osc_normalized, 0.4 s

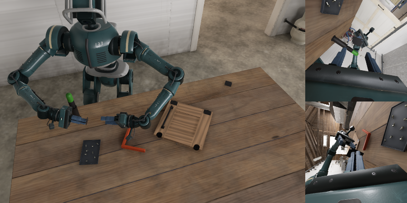R 459 33 899, -1 97 -23, 40 -21 -89, 4. L 447 150 911, -1 -99 -10, 38 -10 92, 58. Base. Camera 1144 486 1847, -68 -9 -73, -13 99 0

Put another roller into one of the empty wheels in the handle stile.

[-0.071, 0.195, 0.040, 0.294, 0.077, -0.007, 1.00, 0.012, -0.121, -0.001, -0.149, -0.025, -0.003, -0.06, 0.000, 0.000, 0.000]
